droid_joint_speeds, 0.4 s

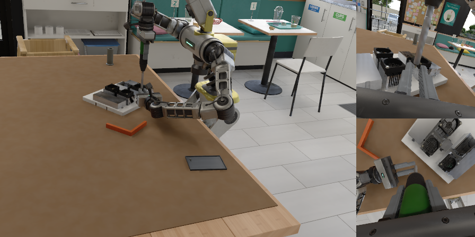R joints 114 -3 -83 75 -69 101 -99, 382 90 283, 1 0 -100, 0 -100 0, 37. L joints 33 60 -57 103 -20 53 -105, 380 102 109, 0 -100 0, -100 0 0, 13. Torso joints 315. Base. Camera 946 1704 818, -39 -81 -44, -92 38 11

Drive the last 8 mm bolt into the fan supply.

[-0.06, -0.06, -0.06, -0.33, -0.10, 0.02, -0.29, 1.00, -0.02, 0.27, 0.06, -0.06, -0.02, 0.22, 0.01, 0.88, 0.000, 0.000, 0.000, 0.000]
